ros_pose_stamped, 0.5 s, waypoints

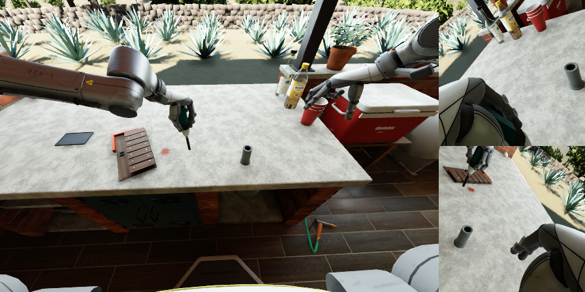R 539 -379 280, 0 0 -100, 64 77 0, 104, tips 9 -10 133, 26 112 135, 7 112 136, -11 43 71. L 558 102 221, -4 1 -100, -78 63 4, 25, tips 15 -30 134, 26 -68 135, 7 -73 136, -11 -63 132. Base. Camera 136 -4 548, 69 -3 -72, -4 -100 0
right_pose: {position: {x: 0.5391, y: -0.3787, z: 0.2804}, orientation: {x: -0.342, y: -0.940, z: 0.000, w: 0.001}}
right_gripper: {position: 0.1037}
right_thumb: {thumb_x: 0.0088, thumb_y: -0.0098, thumb_z: 0.1331}
right_index: {index_x: 0.0258, index_y: 0.1123, index_z: 0.1349}
right_middle: {middle_x: 0.0071, middle_y: 0.1122, middle_z: 0.1357}
right_ring: {ring_x: -0.0111, ring_y: 0.0434, ring_z: 0.0711}
left_pose: {position: {x: 0.5581, y: 0.1016, z: 0.2214}, orientation: {x: 0.432, y: -0.902, z: -0.013, w: 0.015}}
left_gripper: {position: 0.0246}
left_thumb: {thumb_x: 0.0152, thumb_y: -0.0298, thumb_z: 0.1339}
left_index: {index_x: 0.0260, index_y: -0.0682, index_z: 0.1352}
left_middle: {middle_x: 0.0072, middle_y: -0.0730, middle_z: 0.1361}
left_ring: {ring_x: -0.0114, ring_y: -0.0630, ring_z: 0.1316}
base: {forward: 0.0000, left: 0.0000, turn_left: 0.000}

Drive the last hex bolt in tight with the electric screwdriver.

right_pose: {position: {x: 0.5389, y: -0.3785, z: 0.2808}, orientation: {x: -0.342, y: -0.940, z: 0.001, w: 0.001}}
right_gripper: {position: 0.1032}
right_thumb: {thumb_x: 0.0092, thumb_y: -0.0098, thumb_z: 0.1337}
right_index: {index_x: 0.0260, index_y: 0.1124, index_z: 0.1346}
right_middle: {middle_x: 0.0071, middle_y: 0.1124, middle_z: 0.1356}
right_ring: {ring_x: -0.0111, ring_y: 0.0431, ring_z: 0.0703}
left_pose: {position: {x: 0.5582, y: 0.2439, z: 0.1978}, orientation: {x: 0.474, y: -0.880, z: -0.006, w: 0.008}}
left_gripper: {position: 0.0102}
left_thumb: {thumb_x: 0.0192, thumb_y: -0.0569, thumb_z: 0.1248}
left_index: {index_x: 0.0233, index_y: -0.0526, index_z: 0.1297}
left_middle: {middle_x: 0.0062, middle_y: -0.0590, middle_z: 0.1311}
base: {forward: 0.0000, left: 0.0001, turn_left: 0.000}
